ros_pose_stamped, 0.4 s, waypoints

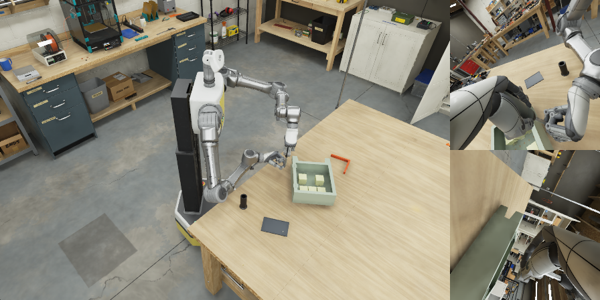R 522 -203 159, 84 -48 -26, 50 86 4, 0, tips 19 45 122, 20 56 123, 7 48 69, -11 46 61. L 521 -202 281, 3 7 -100, 6 100 7, 21, tips 16 -31 133, 26 -68 134, 7 -70 134, -11 -46 60. Base. Camera 288 -1589 1554, -7 73 -68, 100 8 -1
right_pose: {position: {x: 0.5224, y: -0.2032, z: 0.1593}, orientation: {x: 0.219, y: 0.762, z: -0.142, w: 0.592}}
right_gripper: {position: 0.0000}
right_thumb: {thumb_x: 0.0187, thumb_y: 0.0446, thumb_z: 0.1221}
right_index: {index_x: 0.0200, index_y: 0.0560, index_z: 0.1230}
right_middle: {middle_x: 0.0074, middle_y: 0.0484, middle_z: 0.0690}
right_ring: {ring_x: -0.0112, ring_y: 0.0463, ring_z: 0.0608}
left_pose: {position: {x: 0.5211, y: -0.2015, z: 0.2814}, orientation: {x: 0.031, y: 0.999, z: 0.036, w: 0.012}}
left_gripper: {position: 0.0210}
left_thumb: {thumb_x: 0.0156, thumb_y: -0.0315, thumb_z: 0.1327}
left_index: {index_x: 0.0265, index_y: -0.0676, index_z: 0.1341}
left_middle: {middle_x: 0.0066, middle_y: -0.0696, middle_z: 0.1335}
left_ring: {ring_x: -0.0113, ring_y: -0.0465, ring_z: 0.0604}
base: {forward: 0.0000, left: 0.0000, turn_left: 0.000}

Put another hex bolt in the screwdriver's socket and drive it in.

right_pose: {position: {x: 0.5227, y: -0.2003, z: 0.1598}, orientation: {x: 0.219, y: 0.762, z: -0.142, w: 0.592}}
right_thumb: {thumb_x: 0.0207, thumb_y: 0.0488, thumb_z: 0.1203}
right_index: {index_x: 0.0207, index_y: 0.0518, index_z: 0.1208}
right_middle: {middle_x: 0.0074, middle_y: 0.0485, middle_z: 0.0690}
right_ring: {ring_x: -0.0111, ring_y: 0.0459, ring_z: 0.0609}
left_pose: {position: {x: 0.5211, y: -0.2015, z: 0.2819}, orientation: {x: 0.031, y: 0.999, z: 0.035, w: 0.013}}
left_gripper: {position: 0.0064}
left_thumb: {thumb_x: 0.0076, thumb_y: -0.0654, thumb_z: 0.1177}
left_index: {index_x: 0.0237, index_y: -0.0554, index_z: 0.1300}
left_middle: {middle_x: 0.0059, middle_y: -0.0517, middle_z: 0.1247}
left_ring: {ring_x: -0.0109, ring_y: -0.0456, ring_z: 0.0606}
